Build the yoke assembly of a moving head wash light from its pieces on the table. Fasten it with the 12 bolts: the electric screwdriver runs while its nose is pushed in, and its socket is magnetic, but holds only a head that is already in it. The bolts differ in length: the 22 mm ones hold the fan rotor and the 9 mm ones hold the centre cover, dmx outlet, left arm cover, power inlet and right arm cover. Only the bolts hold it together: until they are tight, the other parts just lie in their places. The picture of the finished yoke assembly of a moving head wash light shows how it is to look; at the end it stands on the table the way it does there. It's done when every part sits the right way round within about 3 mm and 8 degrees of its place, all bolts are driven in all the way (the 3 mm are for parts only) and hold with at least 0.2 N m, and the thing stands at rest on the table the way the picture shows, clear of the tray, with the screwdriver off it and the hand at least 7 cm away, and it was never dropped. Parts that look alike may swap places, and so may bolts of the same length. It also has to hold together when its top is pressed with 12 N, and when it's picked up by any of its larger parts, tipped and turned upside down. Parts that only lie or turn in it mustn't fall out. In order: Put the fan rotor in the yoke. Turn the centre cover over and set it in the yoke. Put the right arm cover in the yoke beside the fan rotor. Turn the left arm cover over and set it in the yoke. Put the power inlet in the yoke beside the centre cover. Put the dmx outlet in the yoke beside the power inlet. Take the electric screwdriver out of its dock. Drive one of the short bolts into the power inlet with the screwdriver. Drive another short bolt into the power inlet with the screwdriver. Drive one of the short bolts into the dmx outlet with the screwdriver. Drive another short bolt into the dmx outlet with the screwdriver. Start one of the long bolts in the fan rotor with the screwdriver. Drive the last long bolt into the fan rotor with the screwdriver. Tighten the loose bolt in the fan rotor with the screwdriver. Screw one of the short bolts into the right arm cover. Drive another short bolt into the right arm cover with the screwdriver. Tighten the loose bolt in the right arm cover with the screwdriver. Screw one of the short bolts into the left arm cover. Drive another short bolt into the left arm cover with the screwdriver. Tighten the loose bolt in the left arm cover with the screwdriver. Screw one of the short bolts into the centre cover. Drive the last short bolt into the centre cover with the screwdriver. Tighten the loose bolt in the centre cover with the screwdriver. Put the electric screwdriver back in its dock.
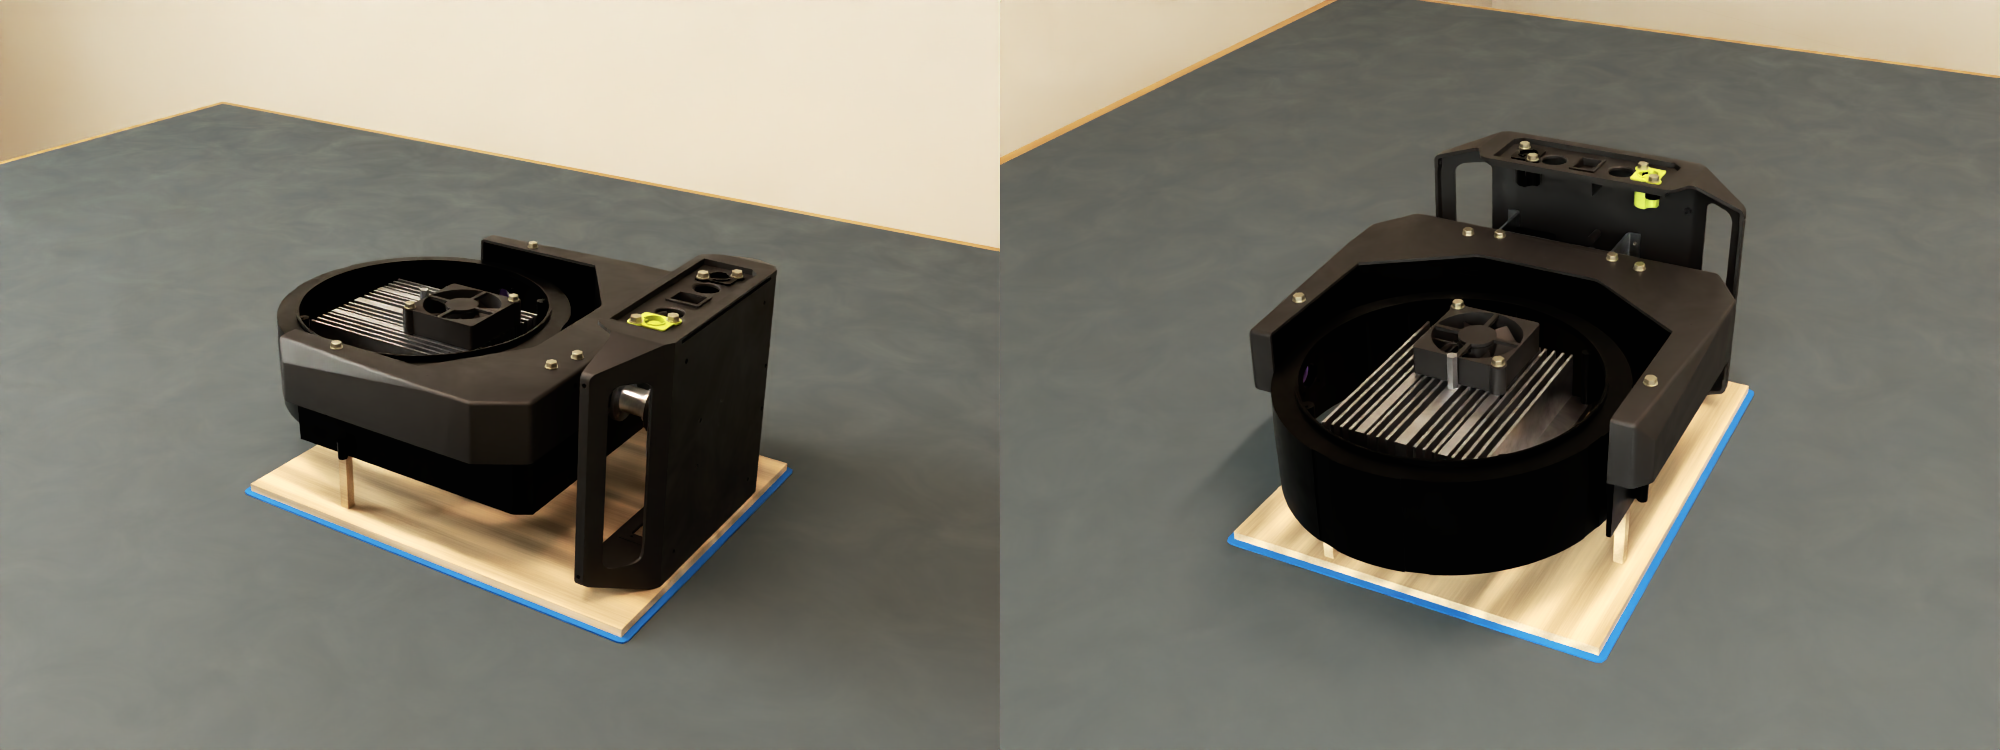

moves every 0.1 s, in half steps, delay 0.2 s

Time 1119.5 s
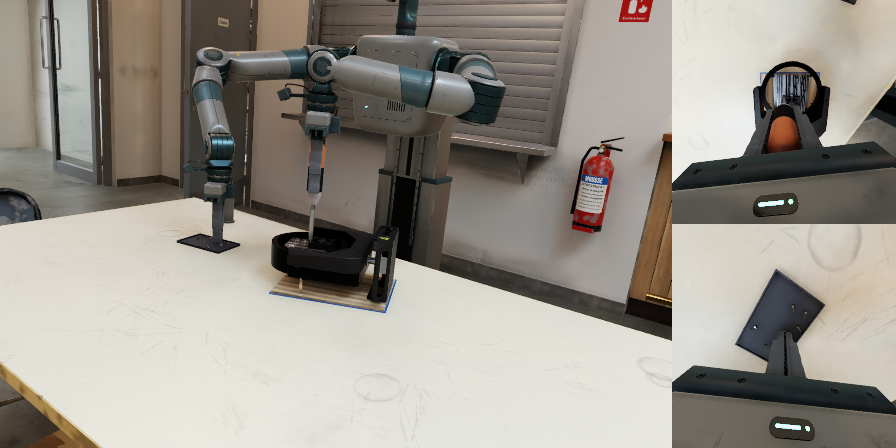C515 R427617616500600500505500600001e407498681 L494561549499600501508499600035e579503551

R501452498496486498500
R500456496494472495500
R501464494490456493500
R501468494485442489500
R501468494482432487500 L501494503
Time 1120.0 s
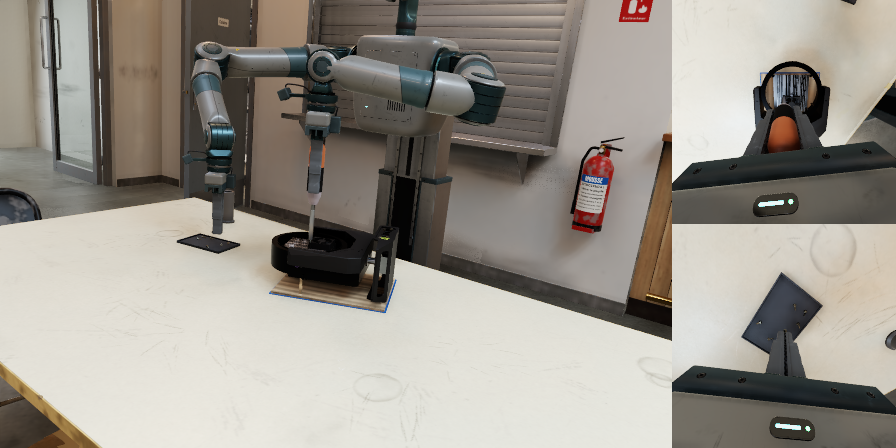C515 R427609615502600498495502600001e405494685 L494561549499600501508499600035e579503551

R499468493479428488500 L501488503
R500468491476426489500e486504540 L501476503
R500468491476426491500 L498456504
R501466492475428493500 L494440508503498503500
R503468493472428494500 L483438523507498510500
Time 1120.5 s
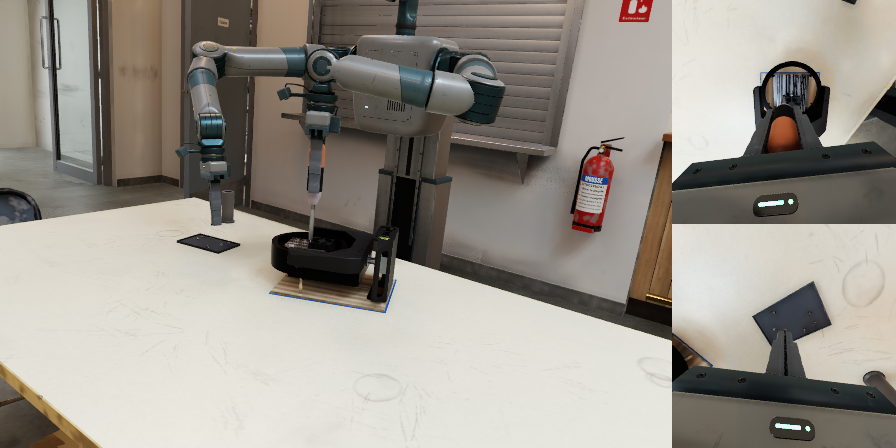C515 R426603613514598488449518584001e401493695 L494560549499600501508499600035e579501551

R503466493471428496500 L468438536512500517500
R501466492469428497500 L449444554516500523500
R501466494468428499500 L433452570521500527500
R499466493465430499500 L416466583523500530500
R500466496462432500500 L406480587524500533500
